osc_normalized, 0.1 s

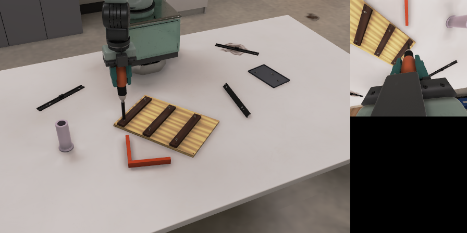R 364 -210 184, 0 0 -100, -10 -99 0, 35. Camera 1382 -508 884, -70 34 -63, 42 91 2

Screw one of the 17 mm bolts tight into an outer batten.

[0.000, 0.000, 0.000, 0.000, 0.000, 0.000, 1.00]
